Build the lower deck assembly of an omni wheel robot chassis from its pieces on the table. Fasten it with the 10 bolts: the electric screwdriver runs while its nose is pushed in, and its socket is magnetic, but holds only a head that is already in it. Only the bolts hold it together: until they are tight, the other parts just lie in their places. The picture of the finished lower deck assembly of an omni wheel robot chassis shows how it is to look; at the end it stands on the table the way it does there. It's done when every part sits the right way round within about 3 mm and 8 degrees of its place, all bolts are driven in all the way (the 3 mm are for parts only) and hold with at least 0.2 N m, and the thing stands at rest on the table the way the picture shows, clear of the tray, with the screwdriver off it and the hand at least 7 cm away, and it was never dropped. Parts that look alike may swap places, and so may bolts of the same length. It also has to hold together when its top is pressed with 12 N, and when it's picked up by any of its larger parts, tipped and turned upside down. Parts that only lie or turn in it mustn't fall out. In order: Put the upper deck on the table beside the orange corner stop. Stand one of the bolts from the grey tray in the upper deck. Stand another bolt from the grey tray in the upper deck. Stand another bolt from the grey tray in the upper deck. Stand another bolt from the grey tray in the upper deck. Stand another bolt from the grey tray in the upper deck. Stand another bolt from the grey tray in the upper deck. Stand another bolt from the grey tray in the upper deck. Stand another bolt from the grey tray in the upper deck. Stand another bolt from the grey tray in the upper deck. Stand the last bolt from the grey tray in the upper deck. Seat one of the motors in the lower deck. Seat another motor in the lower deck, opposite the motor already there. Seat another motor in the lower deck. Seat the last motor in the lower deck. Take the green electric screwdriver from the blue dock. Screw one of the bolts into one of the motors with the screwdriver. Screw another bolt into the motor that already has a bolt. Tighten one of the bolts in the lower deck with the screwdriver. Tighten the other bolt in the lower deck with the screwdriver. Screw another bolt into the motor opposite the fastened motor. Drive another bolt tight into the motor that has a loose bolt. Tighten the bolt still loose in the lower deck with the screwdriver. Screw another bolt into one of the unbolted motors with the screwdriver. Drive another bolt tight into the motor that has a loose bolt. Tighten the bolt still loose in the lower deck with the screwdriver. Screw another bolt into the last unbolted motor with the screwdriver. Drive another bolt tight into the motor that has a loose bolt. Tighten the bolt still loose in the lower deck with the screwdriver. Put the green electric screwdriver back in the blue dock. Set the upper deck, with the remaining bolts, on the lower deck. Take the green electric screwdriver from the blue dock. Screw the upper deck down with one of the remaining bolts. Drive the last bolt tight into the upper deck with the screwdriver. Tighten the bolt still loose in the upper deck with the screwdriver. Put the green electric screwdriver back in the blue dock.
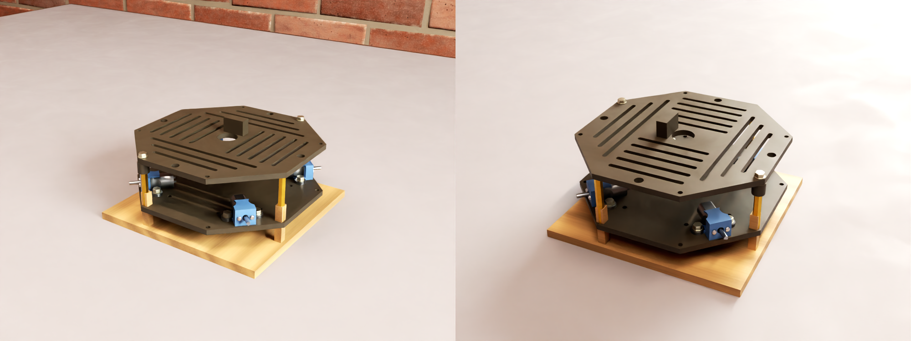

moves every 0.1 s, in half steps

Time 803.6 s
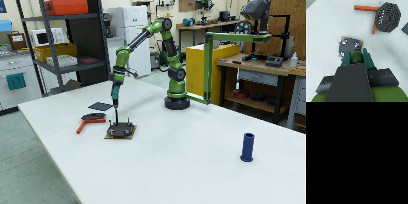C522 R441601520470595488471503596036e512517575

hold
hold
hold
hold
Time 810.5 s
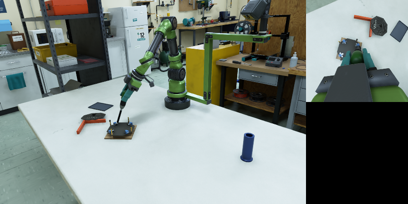C522 R454601514441581502474478594036e520516572

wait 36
R495494503
R487482508496502497500
R471474516495504495500
R454476528491506493500
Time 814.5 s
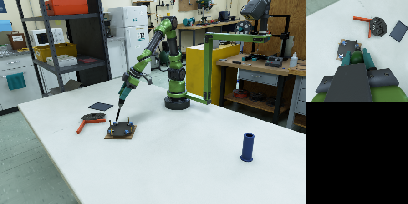C522 R452598515442581502475480595036e520516574

R438482540487510490500
R427484546486510486500
R425488548486510486500
R425490548488512486500
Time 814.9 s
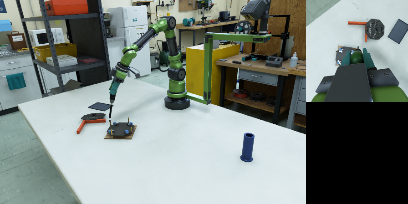C522 R436595525451587497481493598036e518516576

R425492548488512486500
R425494548486512486500
R424494550488512486500
R423494548488512486500
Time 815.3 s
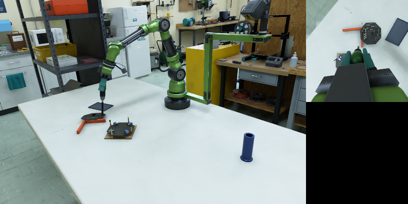C522 R420594536460591492490504599036e508518576

R425496546488512486500
R429498547490510486500
R435498543490510486500
R442500536491510489500
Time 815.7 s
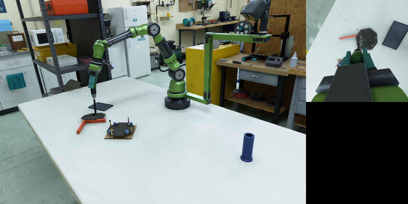C522 R405593546470594487499514599036e495524577

R454506528495506491500
R469516516
R485520506498502500500
hold
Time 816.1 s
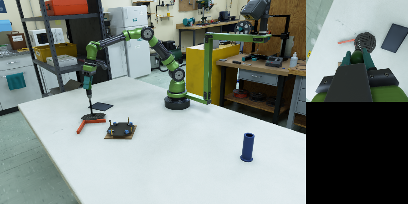C522 R397596550473595485503516599036e487528577

hold
R500498500
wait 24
R500500500
R500510498
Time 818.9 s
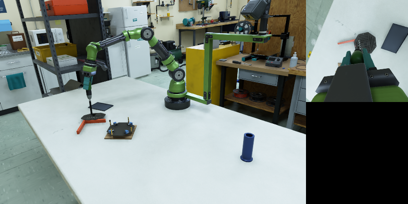C522 R397597550473595485503516599036e487528577

R498522498
R499524496
R500512498
hold
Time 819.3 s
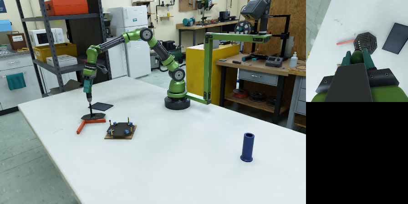C522 R397601550473595485503516599036e486529577

hold
R500498500
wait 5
R500502500
R500510498
R500516498
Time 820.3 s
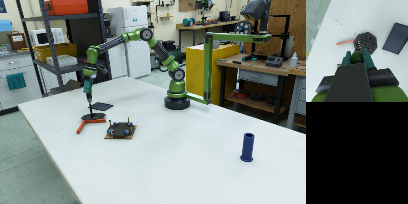C522 R397601550473595485503517599036e486529577

hold
hold
hold
R502510498
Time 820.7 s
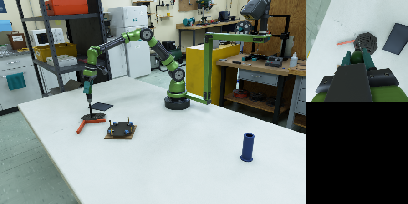C522 R397602550472595485503517599036e486529577

hold
hold
hold
hold
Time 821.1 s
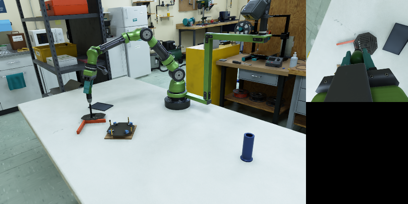C522 R397602550472595485503517599036e486529577

hold
R502504498
R502488500
R501472504
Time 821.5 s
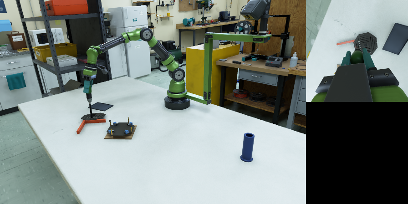C522 R397601550473595485503517599036e486529577

R499466506
R499478504
hold
hold
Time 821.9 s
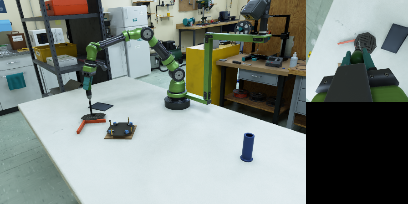C522 R397597550473595485503516599036e487528577

hold
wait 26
R500502500
R500512498
R501522496
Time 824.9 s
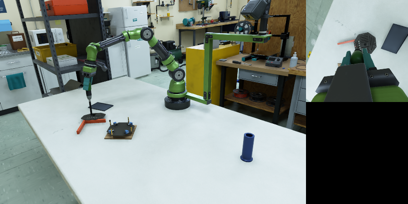C522 R397597550473595485503516599036e487528577

R501520496
hold
R500500500
hold
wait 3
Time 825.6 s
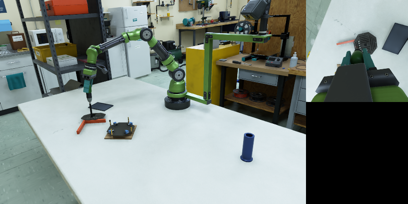C522 R397601550473595485503516599036e486529577

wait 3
R500504500
R500512498
R500514498
R502514498
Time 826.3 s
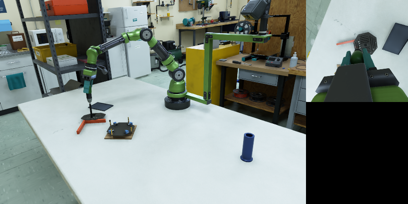C522 R397602550473595485503517599036e486529577

hold
hold
hold
R500510498
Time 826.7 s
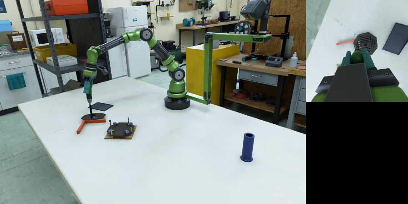C522 R397602550473595485503517599036e486529577

hold
hold
hold
hold
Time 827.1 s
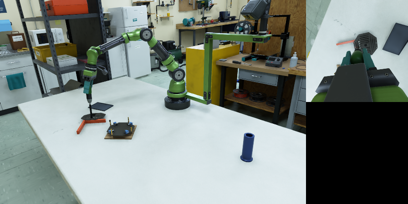C522 R397602550472595485503517599036e486529576

R502502500
R502486502
R501468504
R499464506
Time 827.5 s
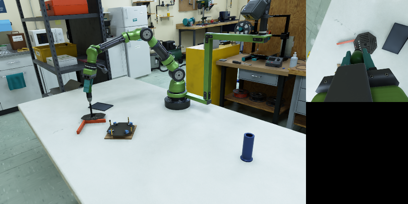C522 R397599550473595485503516599036e487528577

R499480504
hold
hold
hold
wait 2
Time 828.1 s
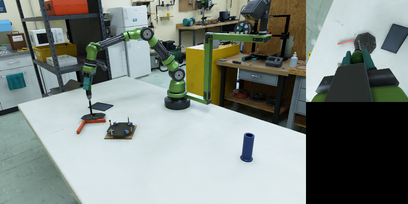C522 R397597551473595485503516599036e487528577

hold
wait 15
R502498498
R514496484
R529492466500498500500
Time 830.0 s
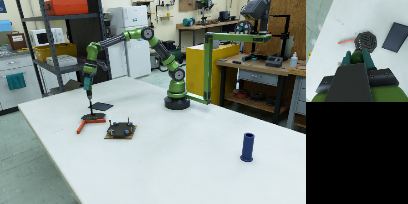C522 R399597548473595485503516599036e488528577

R544490444502490500500
R556488431504482503500
R563488422504470503500
R566488420505458505500
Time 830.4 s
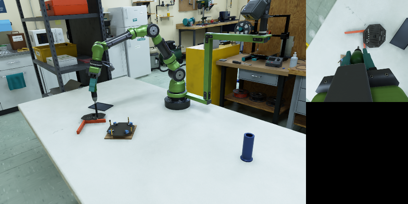C522 R411594533474595483486514598036e495524574

R570488421507452507500
R576488422505452507500
R579488424505452507500
R582490431505452507500
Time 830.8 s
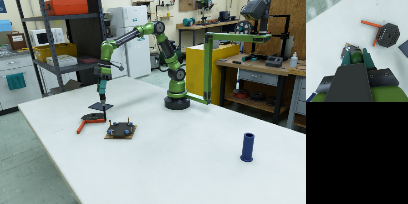C522 R425593518475595479455508589036e502521572

R586488437505454507500
R587488444505454509500
R590488448505458509500
R590490452505466507500
